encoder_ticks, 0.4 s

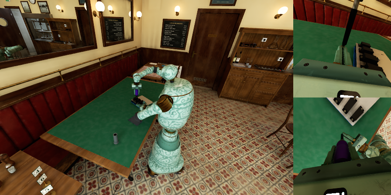R joints 113 27 -105 99 -107 97 -81, 477 -105 272, 0 0 -100, -87 -50 0, 37. L joints 55 2 -107 89 -7 -99 -46, 468 -101 110, 96 -26 -14, -26 -97 0, 4. Torso joints 328. Base. Camera -81 1052 996, 30 -80 -52, -93 -37 4
3335,2360,859,3173,835,3153,1128,37,2675,2073,832,3063,1974,918,1527,4,328,0,0,2048

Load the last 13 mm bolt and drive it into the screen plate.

3336,2361,860,3174,835,3154,1127,27,2681,2073,839,3073,1981,916,1516,0,329,0,0,2048
